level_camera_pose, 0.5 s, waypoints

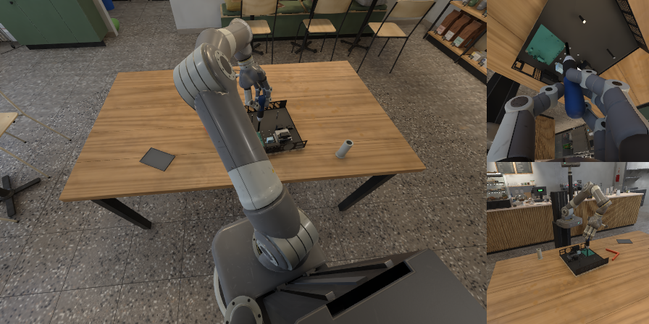R 74 568 686, 34 93 -15, 63 -10 77, 25, tips 0 -16 175, 30 5 173, 0 32 180, -30 10 175. Base. Head -22 57. Camera 781, 0 84 55, 100 0 0
R519642422534593485563490577025t500500500i500500500m500500500r500500500 B500500500 E500500

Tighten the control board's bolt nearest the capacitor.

R519631421533593484565490575010t500518491m500468489r500496497
